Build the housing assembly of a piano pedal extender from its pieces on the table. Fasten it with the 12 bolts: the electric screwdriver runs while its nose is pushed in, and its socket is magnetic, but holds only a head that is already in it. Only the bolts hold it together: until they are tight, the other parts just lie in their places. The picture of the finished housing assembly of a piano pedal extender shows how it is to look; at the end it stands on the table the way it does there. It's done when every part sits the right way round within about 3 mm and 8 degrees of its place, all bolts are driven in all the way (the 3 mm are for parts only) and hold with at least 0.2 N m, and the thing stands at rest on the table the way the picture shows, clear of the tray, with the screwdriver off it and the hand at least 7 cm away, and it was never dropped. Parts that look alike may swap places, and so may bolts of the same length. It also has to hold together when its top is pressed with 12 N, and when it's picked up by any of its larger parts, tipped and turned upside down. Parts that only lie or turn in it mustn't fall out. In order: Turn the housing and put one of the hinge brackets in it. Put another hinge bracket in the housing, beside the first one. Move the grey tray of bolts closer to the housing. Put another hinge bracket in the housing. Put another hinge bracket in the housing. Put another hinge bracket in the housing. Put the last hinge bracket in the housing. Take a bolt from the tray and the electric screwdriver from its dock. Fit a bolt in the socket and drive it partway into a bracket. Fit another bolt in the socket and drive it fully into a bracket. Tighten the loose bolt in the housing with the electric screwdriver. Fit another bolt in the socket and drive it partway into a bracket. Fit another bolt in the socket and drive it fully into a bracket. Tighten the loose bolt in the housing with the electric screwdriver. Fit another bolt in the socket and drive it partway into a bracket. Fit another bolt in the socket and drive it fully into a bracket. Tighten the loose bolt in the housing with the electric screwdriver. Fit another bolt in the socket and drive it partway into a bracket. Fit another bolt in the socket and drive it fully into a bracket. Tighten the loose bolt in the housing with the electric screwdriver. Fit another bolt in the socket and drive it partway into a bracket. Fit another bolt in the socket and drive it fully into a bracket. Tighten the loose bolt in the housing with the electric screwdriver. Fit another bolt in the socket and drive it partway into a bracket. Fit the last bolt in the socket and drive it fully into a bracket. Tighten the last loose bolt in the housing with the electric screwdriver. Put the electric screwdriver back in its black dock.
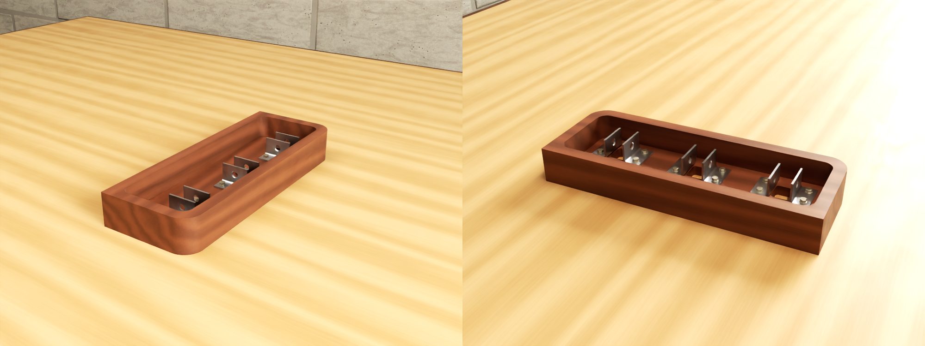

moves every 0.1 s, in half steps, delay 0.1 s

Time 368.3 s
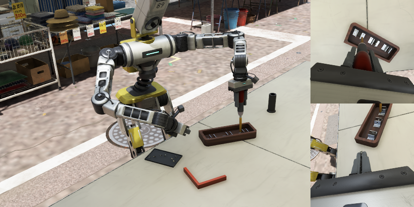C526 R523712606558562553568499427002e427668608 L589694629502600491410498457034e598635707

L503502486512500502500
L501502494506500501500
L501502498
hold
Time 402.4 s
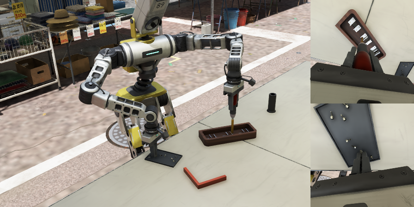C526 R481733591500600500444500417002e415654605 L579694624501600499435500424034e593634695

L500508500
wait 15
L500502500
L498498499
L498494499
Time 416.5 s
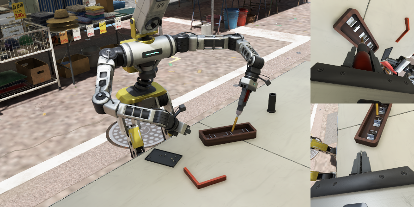C526 R524712606557564552568500427002e427668608 L591696635463587467445451433034e601643725

L491464500498504499500
L473458495496506498500
L455454490494510495500
L438456485492516494500
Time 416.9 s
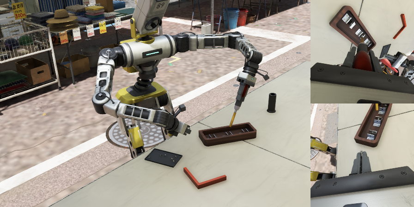C526 R524712606557564552568500427002e427668608 L587689635463587466441450436034e602641725

L423458480492518494500
L415462476491518491500e496480469
Re498494499 L413464472491520491500
L411468476491520491500
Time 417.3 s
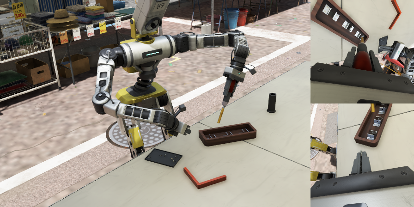C526 R524712606557564552568500427002e427668607 L568679629465587466429451450034e601636719

L410476478491520491500
L408484477491522491500
L409488475489522492500
L418494475490518493500
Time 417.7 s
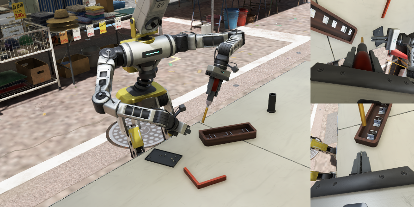C526 R524712606557564552568500427002e427667607 L550676625466587466419454463034e599634711

L434500479494514495500
L455506483496510495500
L474508489
L488506493
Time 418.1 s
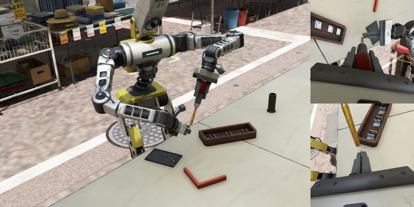C526 R524712606557564552568500427002e427667607 L537676621466587465414456473034e595633701

L496504498
L500502500
hold
hold
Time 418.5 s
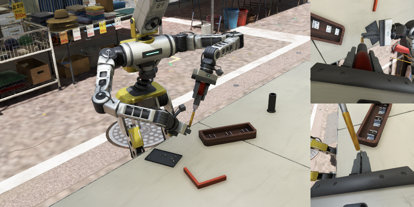C526 R524712606557564552568500427002e427667607 L536677620466587465414456473034e595634699

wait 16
L501502494
L503504490
R498498499
L501500498
R500498500 L498504499
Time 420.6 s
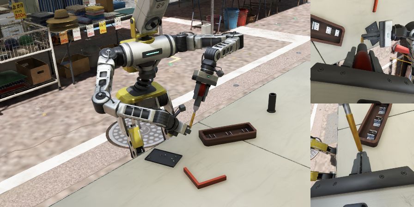C526 R523712606557564552568500427002e427667607 L536678619466587465414456473034e595634698

L497506496
hold
hold
hold
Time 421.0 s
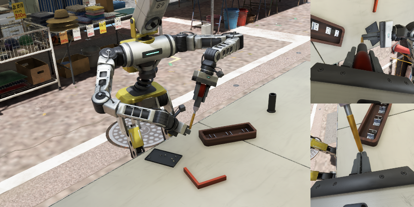C526 R523712606556564552568500427002e427667607 L536679618466587465414456473034e594634698

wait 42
L499498502
L499496502
L499494502
L500496500
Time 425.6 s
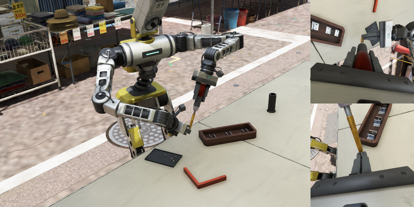C526 R524712606557564552568500427002e427667607 L536678618466587465414456473034e594634698

L498502499
L496506498
L496506498
hold
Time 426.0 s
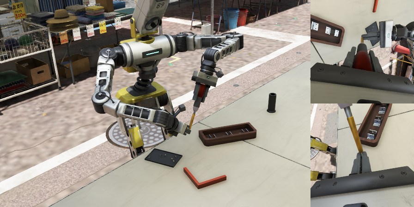C526 R523712606556564552568500427002e427667607 L536679618466587465414456473034e594634698

hold
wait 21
R502498501501500498515
R502498501501500498512
hold
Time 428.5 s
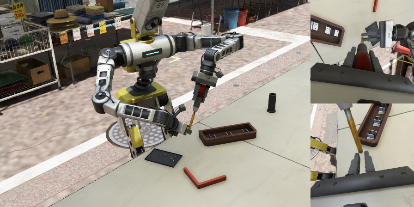C526 R524712606557564552568499427017e427667607 L536680618466587465414456473034e594634697

hold
hold
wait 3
L502496501
hold
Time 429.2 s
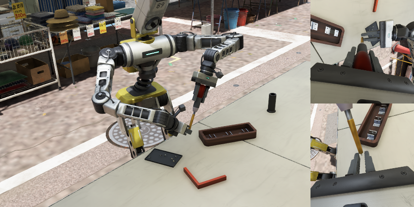C526 R524712606557563552568499427014e427667607 L536680618466587465414456473034e594635697

R496496498 L504492502
R492490494 L509488505501500498500
R488486489496496500500 L520484506504500497500
R482488484487490500500 L535484507508498493500
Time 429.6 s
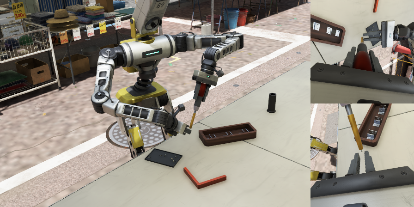C526 R522710605557564552568499427014e427667607 L537678619467588466414457473034e594634698

R480496478476482499497 L553488507513496489500
R481504476463470497507 L567492506516494486500
R481512476454460496500 L575500503520494483500
R481518476447452497500 L578508502521494482500
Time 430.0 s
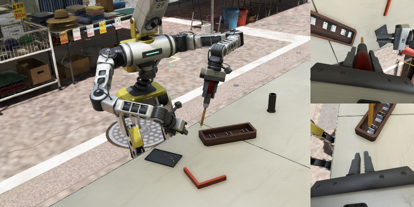C526 R518710600549574546580483442011e426664606 L550676620476594474412468466034e594631699

R481524476446446499500 L580514503521494482500e493486487
R481526476449442503500 L580520503521492482500
R482526475452438506500 L578526502518492482500
R480526474455436508500 L572534501517494484500
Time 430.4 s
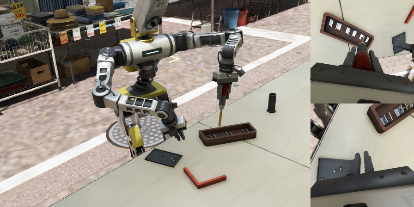C526 R514716595532589531595469490011e429659605 L567680620490599489410487457034e593629696

R481528476459436510500 L559534499515496485500
R481530476461436514500 L541534499510496489500
R481532476467436516500 L523534499505498494500
R485530476471442516500 L510532498
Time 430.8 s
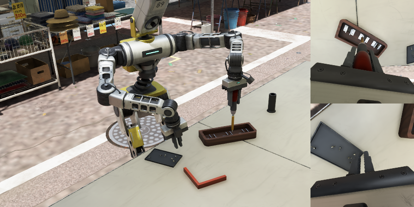C526 R509722589513598513588483544011e434657604 L579688620500600499411499454034e591631692

R487530482478454516500 L501524498
R489532487485468510500 L498516499
R494530495492482507500 L497508501
R496528498
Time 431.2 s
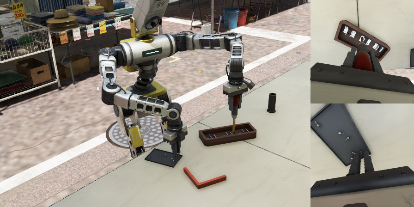C526 R507729585501600501571499571011e439657605 L579693620500600499411500454034e591633691

R500522500 L500498500
R502514501
hold
R500502500
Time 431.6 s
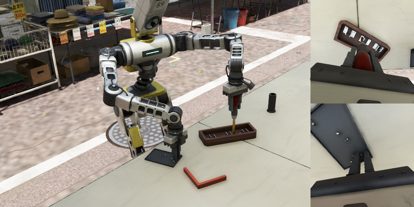C526 R507733585500600500570500572011e440659606 L579694620500600499411500454034e591633691

hold
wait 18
R500500500500500500497
hold
hold
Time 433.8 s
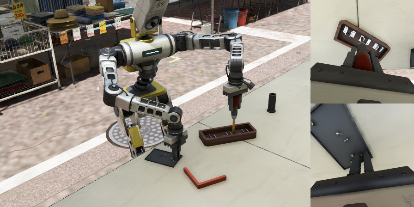C526 R507733585500600500570500571007e440659606 L579694620500600499411500454034e591633691

R500500500500500500497
hold
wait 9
R496500503
R493500505
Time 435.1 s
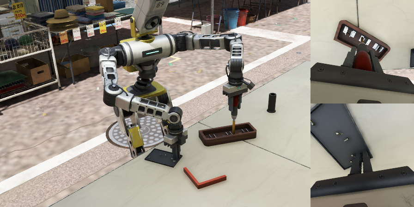C526 R507733585500600500570500571006e440659606 L579694620500600499411500454034e591633691

R492500507
R495500509
R496500507500500500505
hold
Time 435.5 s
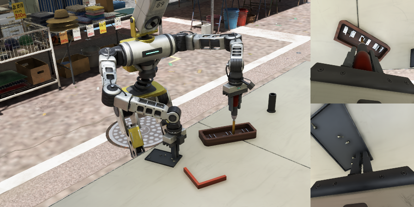C526 R506733587500600500570500571006e438659605 L579694620500600499411500454034e591633691

hold
hold
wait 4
R503500499
R505500496
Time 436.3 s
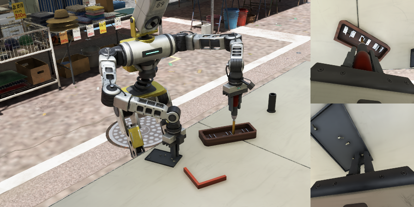C526 R505733587500600500570500571011e438659605 L579694620500600499411500454034e591633691

R508500493
R506502492
R504502493
hold
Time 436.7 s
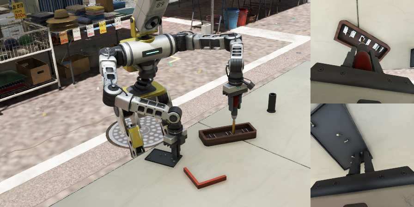C526 R507733586500600500570500571011e440659606 L579694620500600499411500454034e591633691

hold
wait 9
R500502500
R502502501500504500500
R502502501500508500500
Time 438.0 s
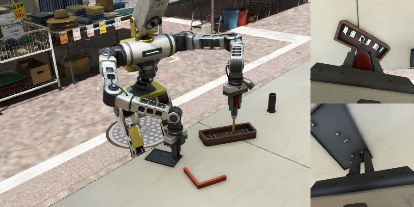C526 R507733586500600500570500571011e440659606 L579693620500600499411500454034e591633691

R502502501500508500500
hold
hold
R500502500500500500497
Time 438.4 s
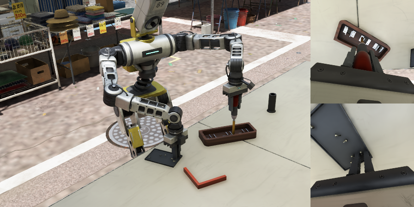C526 R507733586500600500573500568011e440659606 L579694620500600499411500454034e591633691

hold
R498502499500500500497
hold
hold
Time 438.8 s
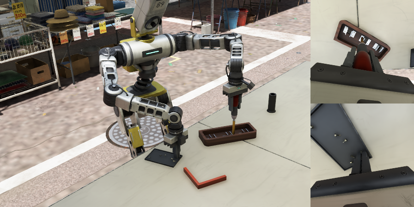C526 R507733586500600500573500568002e440659606 L579694620500600499411500454034e591633691

hold
hold
R498502499500500500507
hold
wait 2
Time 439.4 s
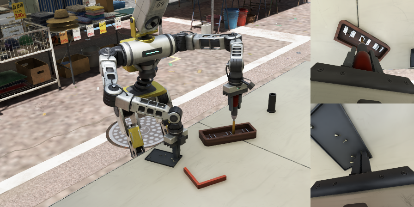C526 R507733586500600500573500568002e440659606 L579694620500600499411500454034e591633691

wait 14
L499500497
L499502497
L499506497
L500506500
L500504500
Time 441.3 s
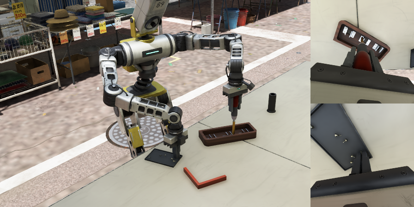C526 R507733586500600500573500568002e440659606 L579695619500600499411500454034e591634691

hold
hold
hold
hold
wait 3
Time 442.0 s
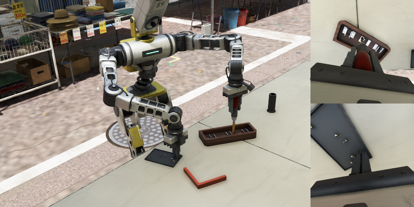C526 R507733586500600500573500568002e440659606 L579695619500600499411500454034e591634691

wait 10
L500500500
L500504500
L500504500
hold
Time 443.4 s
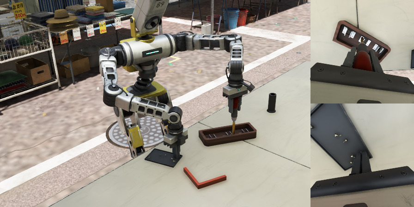C526 R507733586500600500573500568002e440659606 L579696619500600499411500454034e591634691

hold
hold
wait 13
R500500500 L498502499
R499492502 L498504499
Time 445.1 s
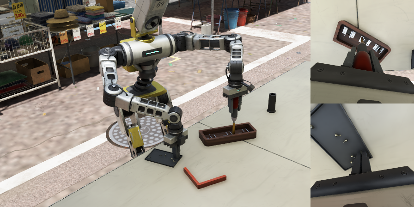C526 R507733586500600500573500568002e440659606 L579696619501600499411500454034e591634691

R501482503501504498500 L498508499
R506472505505512496500 L498514499
R511466510511524492500 L498516499
R517466516519538485500 L498516499
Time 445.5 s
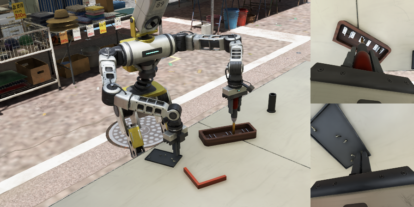C526 R508728587504600504579495561002e438657605 L579697619501600500411501454034e590635690

R520468522527550483500 L500516500
R524474528534560482500
R526476532538564484500
R525478534543564487500
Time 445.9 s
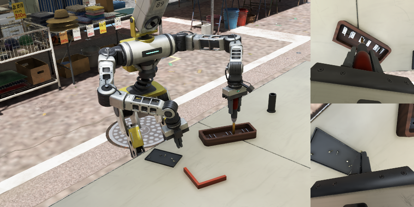C526 R512722592520596520594476524002e435658605 L579697619501600500411501454034e590635690

R524476531547562488500
R525478529549560492500
R525480529554556497500
R524480528557554498500
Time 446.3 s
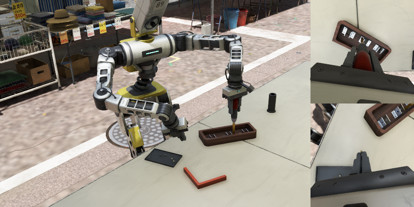C526 R518716600542581541589472463002e429664606 L579697619501600500411501454034e590635690

R525482526556550500500
R521484525554542501500
R517488520544532503500
R511492513530522502500
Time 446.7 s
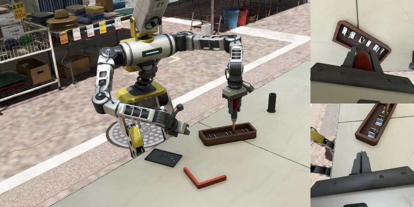C526 R523712606557563553571494430002e427669609 L579697619501600500411501454034e590635690

R508496506520512501500
R503500504
R502500501
hold
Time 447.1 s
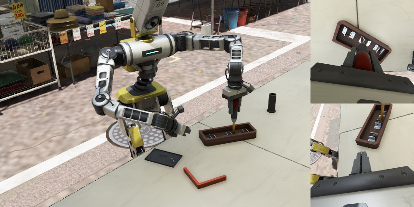C526 R524712607560558555567501426002e427670609 L579697619501600500411501454034e590635690

hold
hold
hold
hold
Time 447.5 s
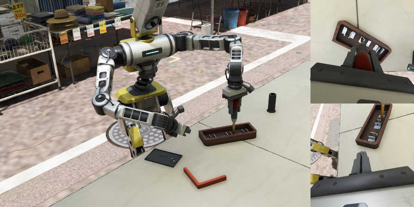C526 R524712607560558555567501426002e427670609 L579697619501600500411501454034e590635690

hold
hold
hold
hold
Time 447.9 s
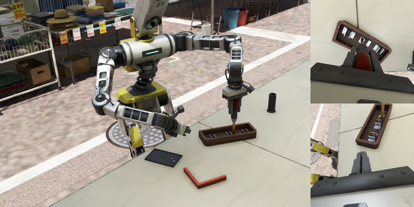C526 R524712607560558555567501426002e427670609 L579697619501600500411501454034e590635690

hold
hold
hold
hold
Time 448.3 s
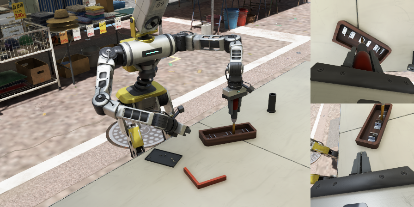C526 R524712607560558555567501426002e427670609 L579698619501600500411501454034e590635690

hold
hold
L498508499
L500504500
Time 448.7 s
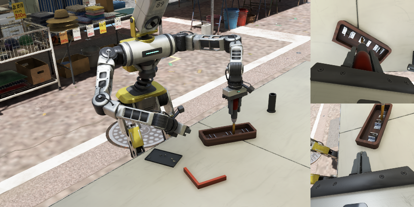C526 R524712607560558555567501426002e427670609 L579698619501600500411501454034e590635690

L504500502495500504500
L512500511489500512500
L522500518484500518500
L528504524478500525500
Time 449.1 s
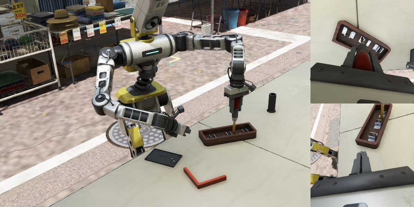C526 R524712607560558555567501426002e427670609 L581697621495600495411493454034e592636694

L531506527475500525500
L531510527474500527500
L529514527477500526500
L525514522479500523500
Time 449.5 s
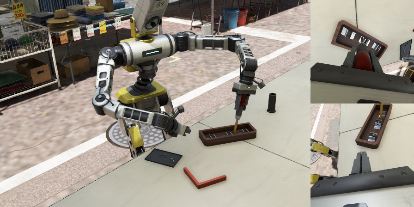C526 R524712607560558555567501426002e427670609 L588698627475594477416467458034e599641710

L518510518484500518500
L511504510489500512500
L506496505495500506500
L501486503
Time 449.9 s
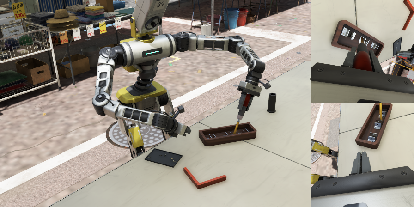C526 R524712607560558555567501426002e427670609 L592700630464587467421453462034e601645720

L500480500
L500482500
L500486500
hold
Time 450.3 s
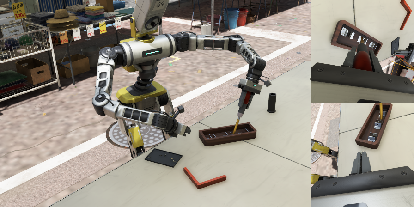C526 R524712607560558555567501426002e427670609 L592697631463587466421452462034e601644720

hold
hold
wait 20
L496496498503498499500
L490494497509494496500
